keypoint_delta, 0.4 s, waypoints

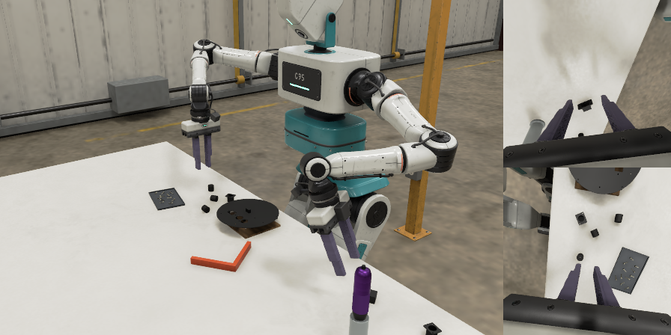R -184 644 1617, 0 100 0, -83 0 -56, 30. L 223 669 1020, 33 94 -10, 58 -11 80, 66. Base. Camera 751, -1 38 93, 100 2 0

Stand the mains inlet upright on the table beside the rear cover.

R500500499500500501500500502 L524524476496503497529484477 B500500500
